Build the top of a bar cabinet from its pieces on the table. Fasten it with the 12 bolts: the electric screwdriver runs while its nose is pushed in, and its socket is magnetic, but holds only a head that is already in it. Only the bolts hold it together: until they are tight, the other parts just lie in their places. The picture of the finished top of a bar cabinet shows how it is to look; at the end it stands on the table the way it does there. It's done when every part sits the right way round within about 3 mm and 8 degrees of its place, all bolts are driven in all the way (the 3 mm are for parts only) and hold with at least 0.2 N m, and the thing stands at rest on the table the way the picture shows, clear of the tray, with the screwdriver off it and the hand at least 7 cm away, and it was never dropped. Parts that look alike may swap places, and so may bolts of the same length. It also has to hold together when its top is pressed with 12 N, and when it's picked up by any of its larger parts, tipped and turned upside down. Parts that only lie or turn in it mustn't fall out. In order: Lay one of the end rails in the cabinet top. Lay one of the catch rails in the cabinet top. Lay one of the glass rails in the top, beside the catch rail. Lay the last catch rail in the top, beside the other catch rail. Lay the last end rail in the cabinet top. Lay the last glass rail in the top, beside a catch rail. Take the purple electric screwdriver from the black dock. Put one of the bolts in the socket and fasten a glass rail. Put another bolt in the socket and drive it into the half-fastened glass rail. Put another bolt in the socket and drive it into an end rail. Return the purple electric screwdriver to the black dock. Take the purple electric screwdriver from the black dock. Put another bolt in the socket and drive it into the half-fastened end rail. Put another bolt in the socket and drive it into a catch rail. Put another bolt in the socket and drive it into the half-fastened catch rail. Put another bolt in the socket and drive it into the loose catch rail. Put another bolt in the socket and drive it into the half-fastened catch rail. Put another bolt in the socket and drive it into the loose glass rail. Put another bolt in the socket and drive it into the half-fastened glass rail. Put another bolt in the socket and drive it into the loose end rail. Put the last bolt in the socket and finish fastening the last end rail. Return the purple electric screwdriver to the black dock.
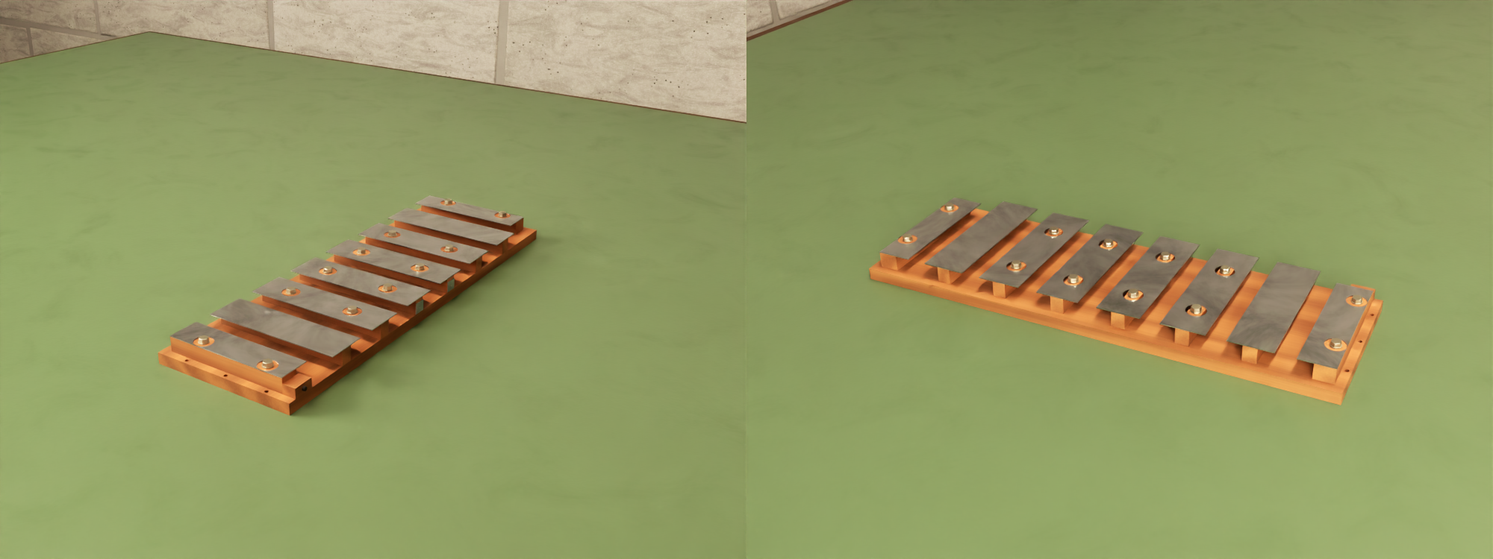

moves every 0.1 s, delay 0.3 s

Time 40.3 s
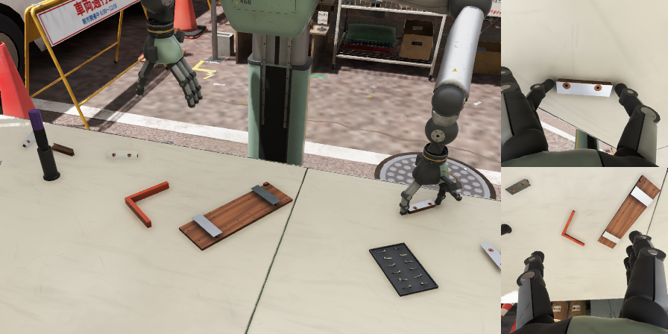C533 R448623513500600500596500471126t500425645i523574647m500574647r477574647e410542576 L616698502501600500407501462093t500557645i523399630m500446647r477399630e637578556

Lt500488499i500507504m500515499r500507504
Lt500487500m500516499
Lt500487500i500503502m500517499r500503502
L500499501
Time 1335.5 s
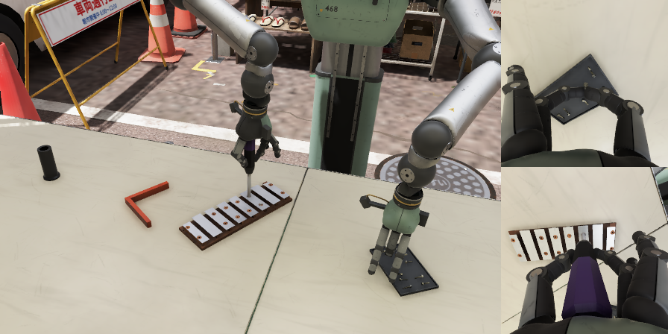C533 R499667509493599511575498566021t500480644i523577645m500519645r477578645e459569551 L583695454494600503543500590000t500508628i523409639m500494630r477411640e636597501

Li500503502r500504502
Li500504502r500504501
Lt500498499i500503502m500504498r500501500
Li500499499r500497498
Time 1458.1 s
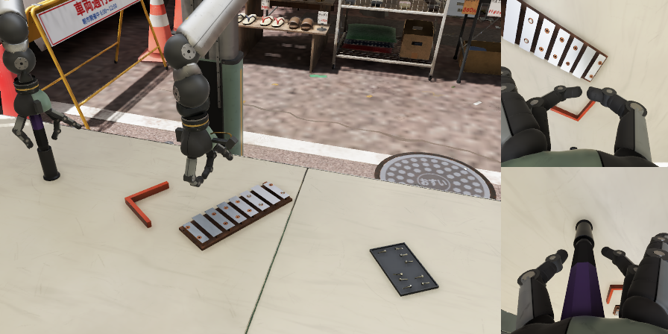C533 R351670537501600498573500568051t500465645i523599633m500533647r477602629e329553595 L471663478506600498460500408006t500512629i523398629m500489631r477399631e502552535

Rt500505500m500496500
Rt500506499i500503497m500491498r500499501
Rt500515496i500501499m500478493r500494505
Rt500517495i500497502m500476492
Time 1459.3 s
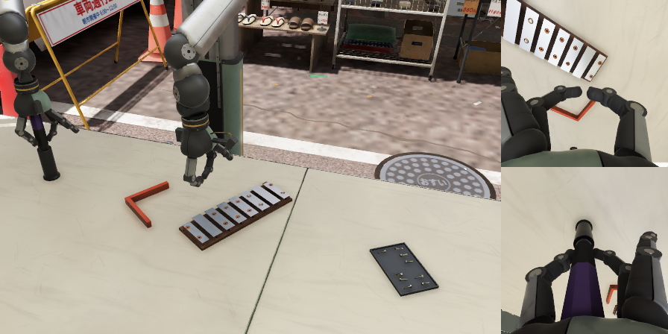C533 R351670537501600499573500568022t500478644i523587641m500518645r477590639e329553595 L471663478506600498460500408006t500512629i523398629m500489631r477399631e502552535

hold
hold
Rr500499500
hold
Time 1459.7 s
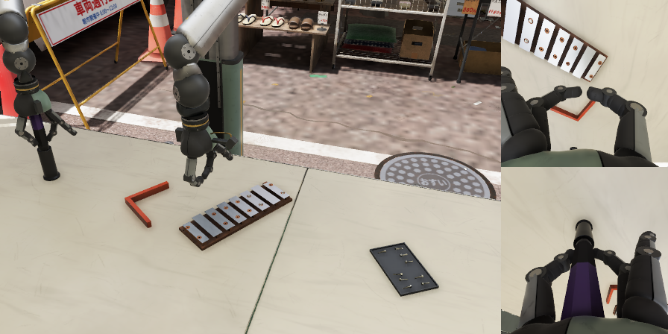C533 R351670537501600499573500568022t500478644i523585642m500518645r477586642e329553595 L471663478506600498460500408006t500512629i523398629m500489631r477399631e502552535

Rr500496502
Rr500495502
Rr500495502
Rr500495502
Rr500496502
R500498501
R500496501
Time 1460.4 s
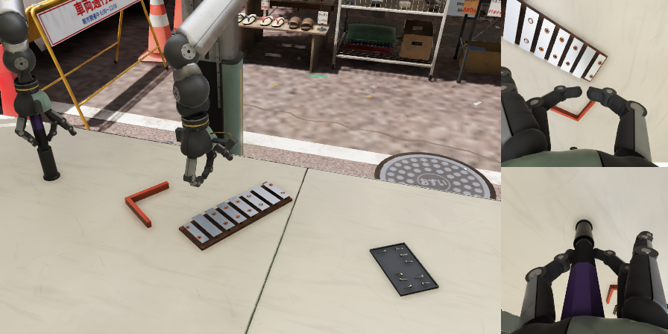C533 R351670537501600499573500568022t500478644i523584643m500518645r477579644e329553595 L471663478506600498460500408006t500512629i523398629m500489631r477399631e502552535

R500490502
R500481502
R501471502
R503464502
R503460500
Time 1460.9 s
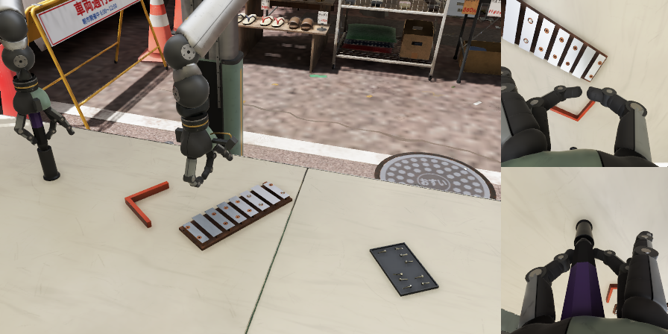C533 R350666537501600498573500568022t500478644i523584643m500518645r477578645e328551596 L471663478506600498460501408006t500512629i523398629m500489631r477399631e502552535

R502460500
R505463499
R512468496
R521475493e511487488
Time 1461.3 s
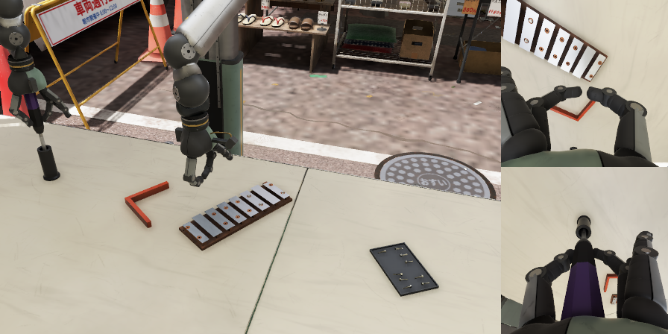C533 R351650537501600498573500568022t500478644i523584643m500518645r477578645e325542599 L471663478506600498460500408006t500512629i523398629m500489631r477399631e502552535

R530482489
R536485488
R538483488
R538477488500501500500
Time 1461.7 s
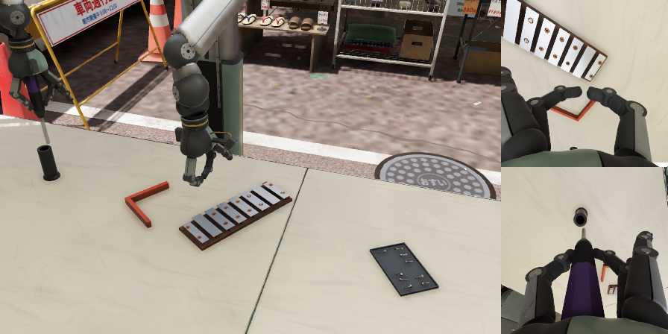C533 R359639534501600498573500568022t500478644i523584643m500518645r477578645e328536596 L471662478506600498460500408006t500512629i523398629m500489631r477399631e502552535

R537472489e527481480
R537468489500501501500e530473480
R535465490500501501500
R533466491500501500500e530474486
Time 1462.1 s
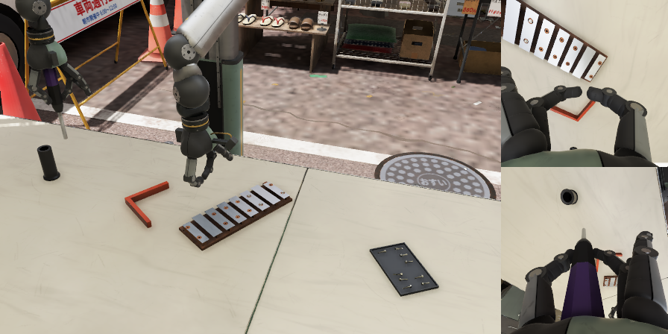C533 R376630528501600499574500568022t500478644i523584643m500518645r477578645e337531588 L471663478506600498460501408006t500512629i523398629m500489631r477399631e502552535

R529472493500501500500
R522477493500501501500
R514484495
R507490498
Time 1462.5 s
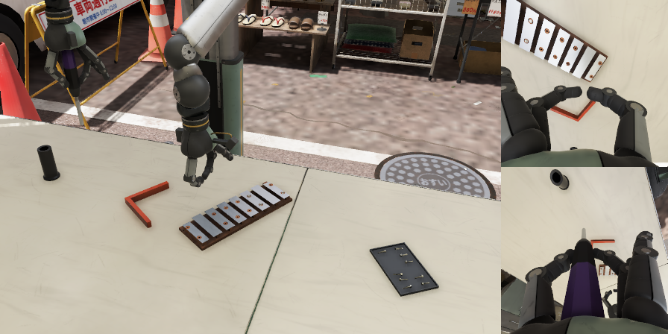C533 R390617524500600499575501566022t500478644i523584643m500518645r477578645e349520583 L471663478506600498460501408006t500512629i523398629m500489631r477399631e502552535

hold
Rm500466481
hold
hold
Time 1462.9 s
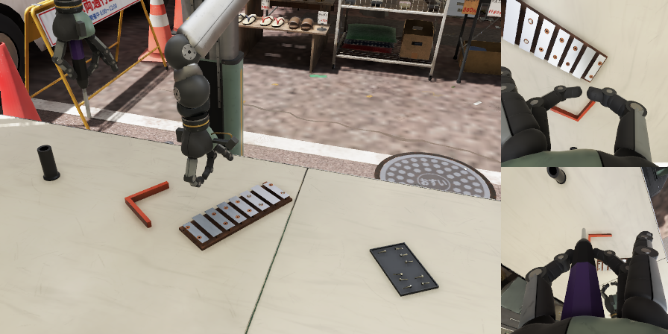C533 R394612522499600499575501566022t500478644i523584643m500518645r477578645e353518581 L471663478506600498460500408006t500512629i523398629m500489631r477399631e502552535

hold
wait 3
B500504500
B500510500
B500518500
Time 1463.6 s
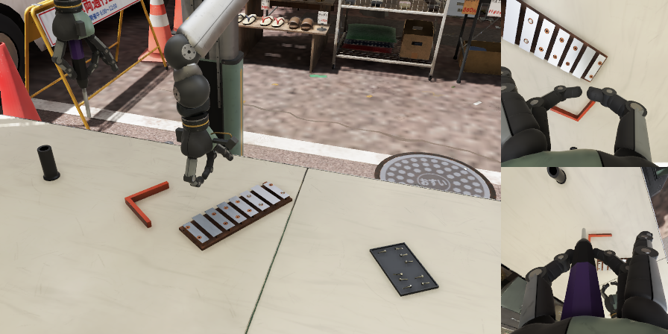C533 R394612522499600499575501566022t500478644i523584643m500518645r477578645e353518581 L471663478506600498460500408006t500512629i523398629m500489631r477399631e502552535

B500525501
B500532501
B500539501
B500545501
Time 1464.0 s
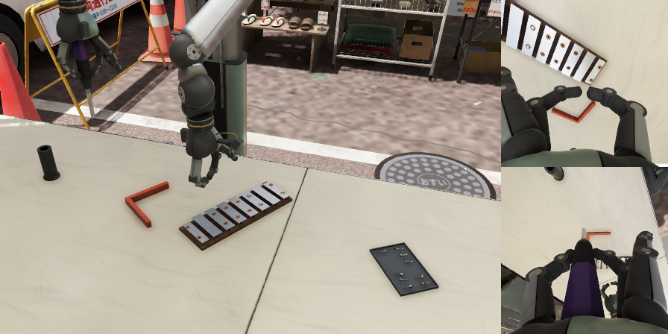C533 R400612521500600499575501566022t500478644i523584643m500518645r477578645e360518579 L477662476506600498460501408006t500512629i523398629m500489631r477399631e509552533

B500550501
B501555501
B501558501
B500562501
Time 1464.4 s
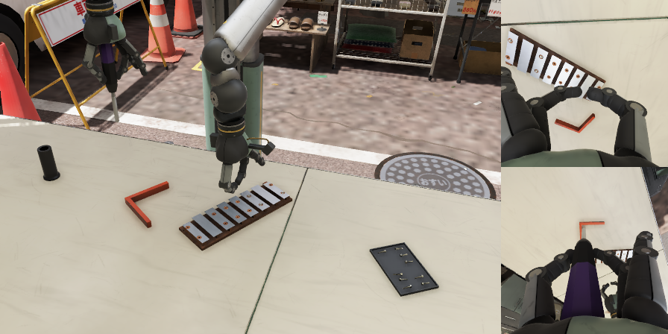C533 R417612516499600499575501566022t500478644i523584643m500518645r477578645e373518575 L494663471506600498461501408006t500512629i523398629m500489631r477399631e522552529

B500565501
B500566501
B500566501
B500567501
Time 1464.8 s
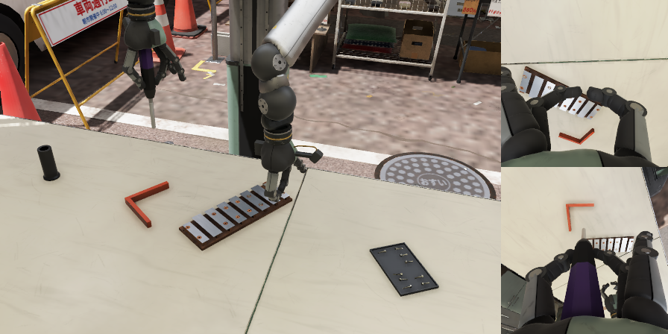C533 R446612507499600499575501567022t500478644i523584643m500518645r477578645e405518565 L523663463506600498461501408006t500512629i523398629m500489631r477399631e554552520

B501567501
B500566501
B500562501
B500559502
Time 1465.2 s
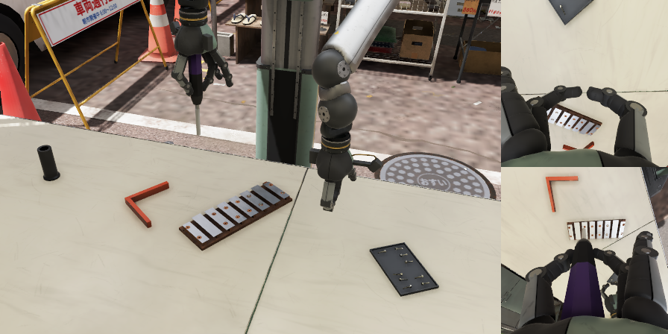C533 R471612499499600499574501567022t500478644i523584643m500518645r477578645e426518559 L549663456506600498461500408006t500512629i523398629m500489631r477399631e575552514

Rt500523491 B500555501
B500551501
B501545501
Rm500465481 B500540501
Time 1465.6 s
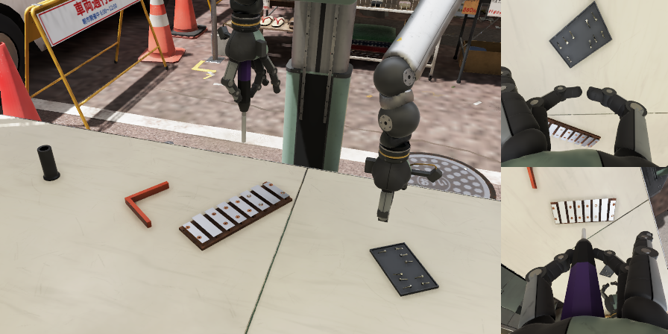C533 R502612491499600499574501567022t500478644i523584643m500518645r477578645e459518549 L579663447506600498462500408006t500512629i523398629m500489631r477399631e609552505

Rt500523490 B500533500
B500527500
B500520501
B500512501
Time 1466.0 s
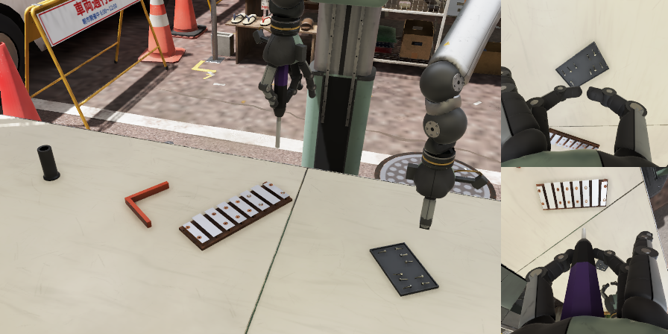C533 R519612485499600499574501567022t500478644i523584643m500518645r477578645e476518544 L596663442505600498462501408006t500512629i523398629m500489631r477399631e626552500

B500506500
hold
hold
hold
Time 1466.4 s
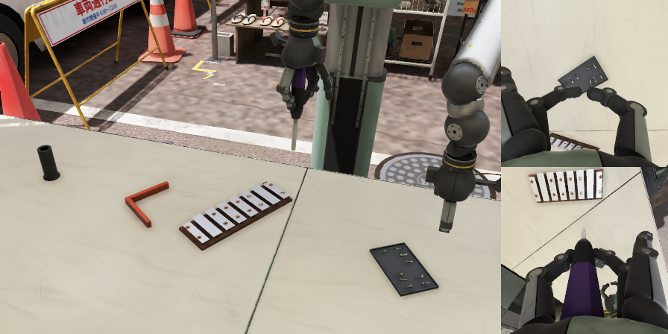C533 R525612484499600499574501567022t500478644i523584643m500518645r477578645e482518542 L603663441505600498462500408006t500512629i523398629m500489631r477399631e632552498

hold
hold
hold
hold
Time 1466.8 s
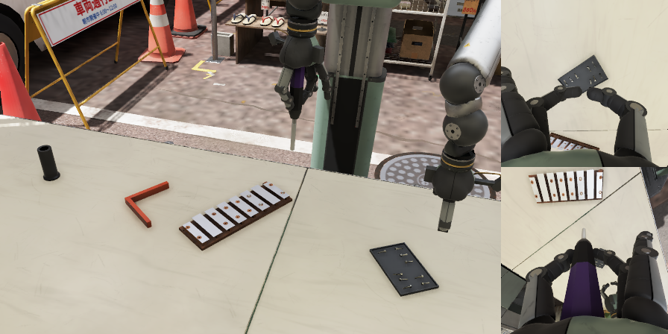C533 R524612484499600499574501567022t500478644i523584643m500518645r477578645e483518542 L602663441506600498462500408006t500512629i523398629m500489631r477399631e632552498

hold
hold
hold
hold
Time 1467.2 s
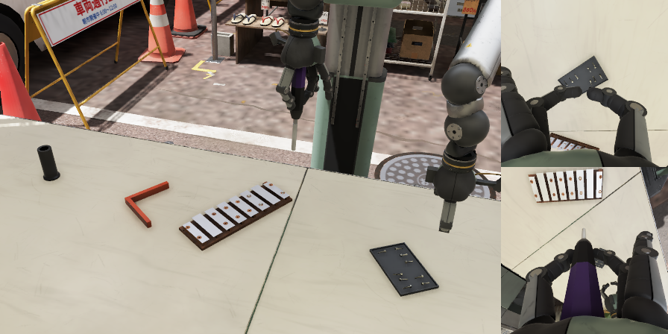C533 R525612484499600499574501567022t500478644i523584643m500518645r477578645e483518542 L602663441506600498462500408006t500512629i523398629m500489631r477399631e632552498

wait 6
L500497502
L500495502
L500492502e498503500
L500490502
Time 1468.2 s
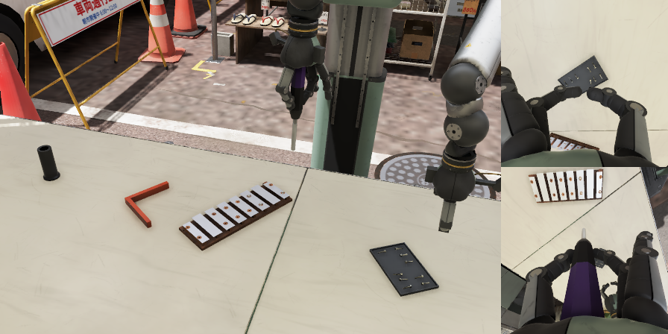C533 R525612484499600499574501567022t500478644i523584643m500518645r477578645e483518542 L602662441506600498462501408006t500512629i523398629m500489631r477399631e632552498

L500491503
L499492503
L500495502
hold
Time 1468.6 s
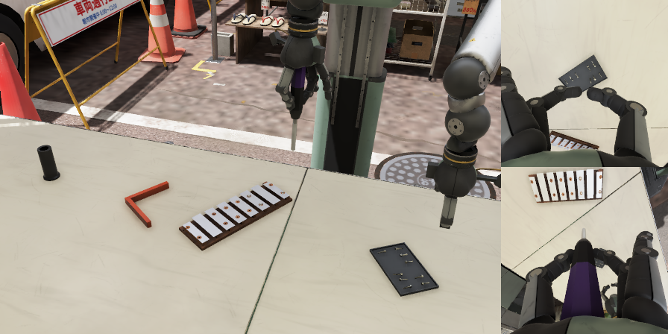C533 R525612484499600499574501567022t500478644i523584643m500518645r477578645e483518542 L602660441506600498462500408006t500512629i523398629m500489631r477399631e634551498

hold
hold
hold
hold
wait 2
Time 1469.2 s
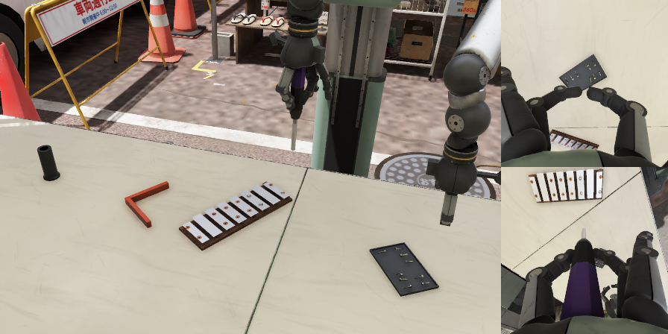C533 R525612484499600499574501567022t500478644i523585643m500518645r477578645e483518542 L602658441506600498462500408006t500512629i523398629m500489631r477399631e634550498

R500499502 L500499502
R500503502 L500503502
R500510502e502513498 L500510502e496516500
R500517501e503522499 L500517502e497524500
R500523501e503527499 L500523502e496528500
R500525501e503529499 L500526501e495530500
R500529502e503533499 L500530502e496534500
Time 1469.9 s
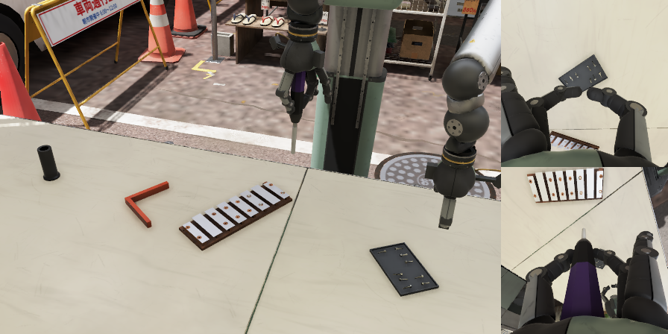C533 R525617484499600499574501567022t500478644i523585643m500518645r477578645e483523542 L602663441506600498462501408006t500512629i523398629m500489631r477399631e634556498

R500530502e503533500 L500530502e496534500
R499528502e504532501 L501528501e496532499
R500526502e504530502 L500526502e497530499
R500521501e505525502 L500522502e497525498
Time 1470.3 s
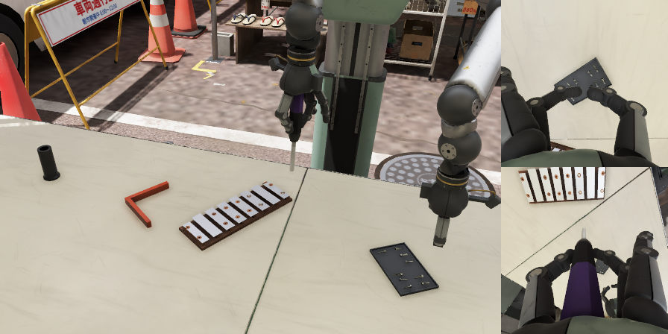C533 R525629484499600499574501567022t500478644i523585643m500518645r477578645e482533541 L602675441506600498462500408006t500512629i523398629m500489631r477399631e634565498

R500514501e505519503 L500515501e497519498
R500507502e505512503 L500507502e497512498
L500501502
hold
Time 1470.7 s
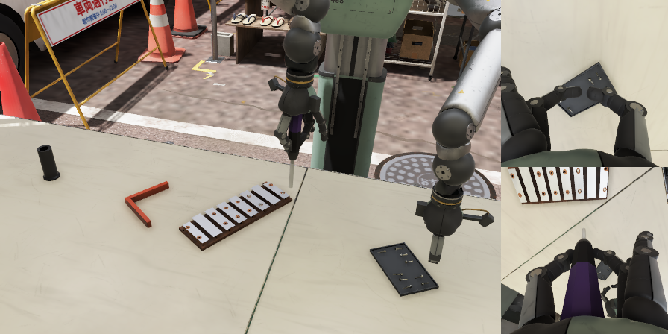C533 R525640484499600499574501567022t500478644i523585643m500518645r477578645e482545541 L602686441505600498462500408006t500512629i523398629m500489631r477399631e634577499

hold
hold
hold
hold
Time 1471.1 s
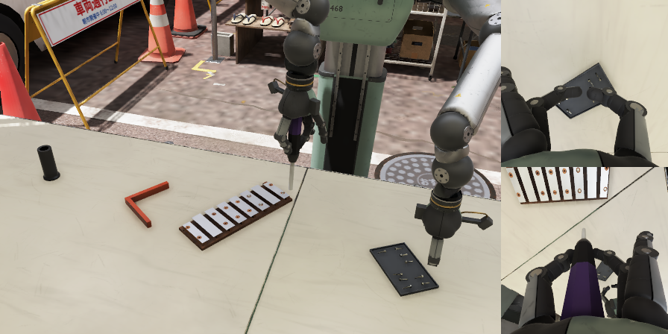C533 R525641484499600499574501567022t500478644i523585643m500518645r477578645e482547541 L602687441506600498462500408006t500512629i523398629m500489631r477399631e634580498

hold
hold
hold
hold
hold
hold
hold
hold
hold
hold
Rm500465480
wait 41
L500496502500499500500
L500492502500497500500
L500490503499489501500
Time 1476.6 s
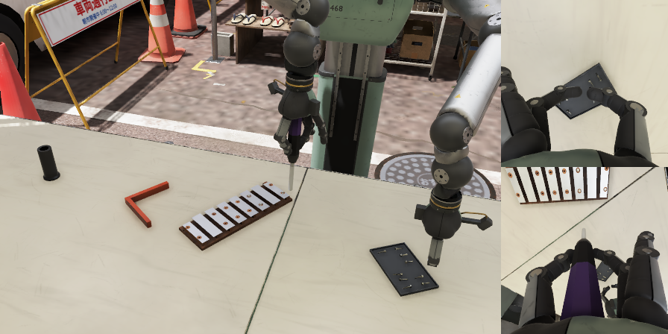C533 R525642484499600499574501567022t500478644i523585642m500518645r477578645e482548541 L602687441506600498462500408006t500512629i523398629m500489631r477399631e634580498

L500490504499480501500
L499492504499470502500
L497495506499461502500
L496498507499455502500
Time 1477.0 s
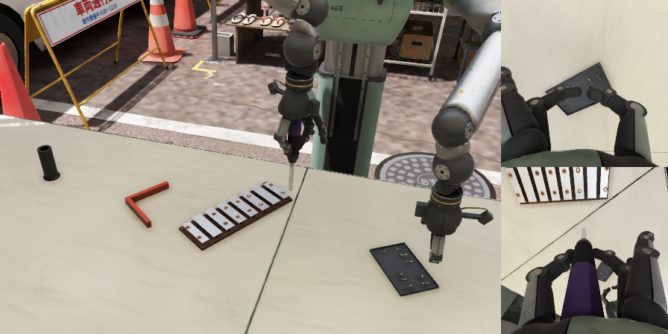C533 R525642484499600499574501567022t500478644i523585642m500518645r477578645e482548541 L602684441505600498478499402006t500512629i523398629m500489631r477399631e636579498

L496500507499452502500
L496501508499451502500
Rt500523491 L496501507499451502500
L496502506500451502500
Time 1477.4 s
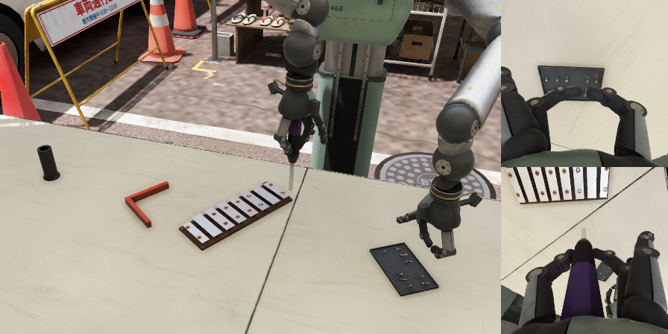C533 R525642484499600499574501567022t500478644i523586642m500518645r477578645e482548541 L600683443503600499542498409006t500512629i523398629m500489631r477399631e639582499

L497502507500451502500
L496501507500450502500
L496501507501451502500e498508502
L496502506501451502500
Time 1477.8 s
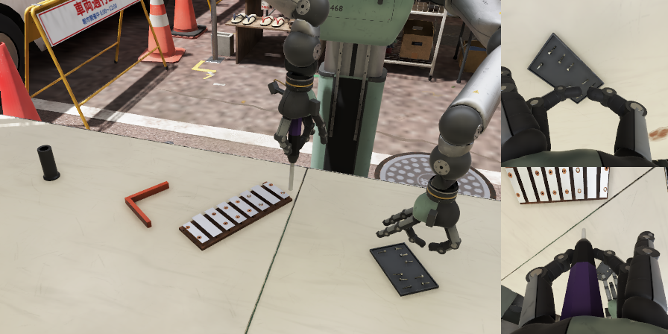C533 R525642484499600499574501567022t500478644i523586642m500518645r477578645e482548541 L598684445501600500593499463006t500512629i523398629m500489631r477399631e641588500

Rt500523490 L496502506501451502500
L497502507502451502500
L497501506502451502500e499506501
L497502507502453501500
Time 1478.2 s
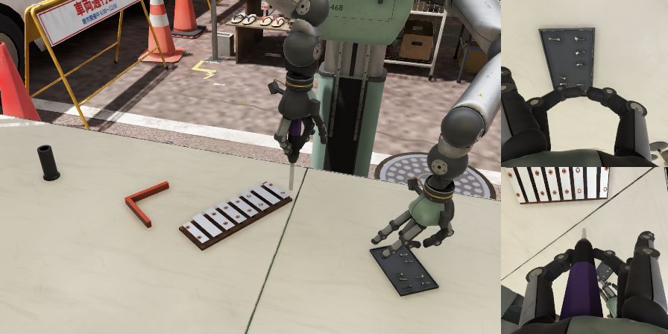C533 R525642484499600499574501567022t500478644i523586642m500518645r477578645e482547541 L596686448498600500593502536006t500512629i523398629m500489631r477399631e643592501

L497503507502456501500
L497505506502462501500
L498506505502471501500e496506501
L499506503501482501500
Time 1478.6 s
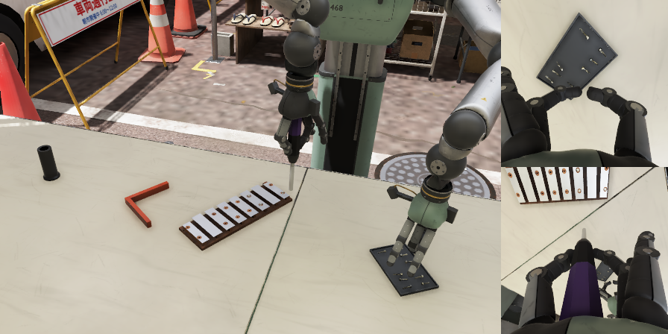C533 R525642484499600499574501567022t500478644i523586642m500518645r477578645e482547541 L595687450495600501547501588006t500512629i523398629m500489631r477399631e644595502

L500505501500491500500
L500503501500497500500
hold
hold
